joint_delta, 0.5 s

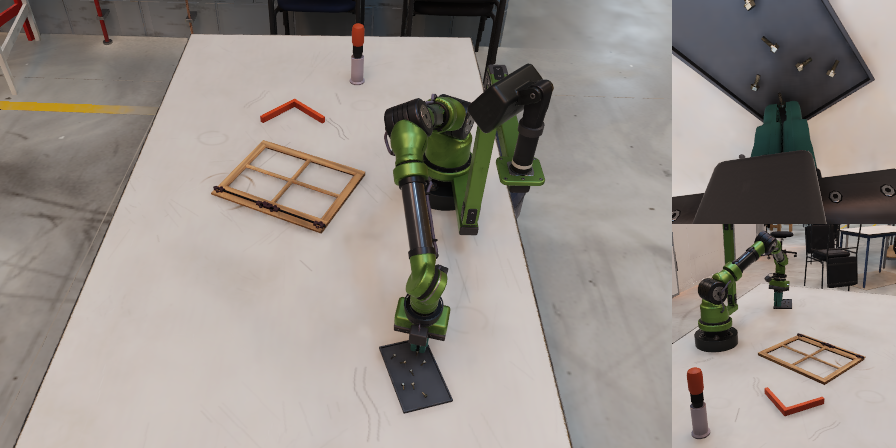R joints -60 57 35 72 -54 82 -3, 89 491 20, -4 -15 -99, 97 -22 0, 6. Camera 219 1229 1043, 3 -72 -69, -100 -4 -1

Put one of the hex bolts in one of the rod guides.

R554474555492444635435494
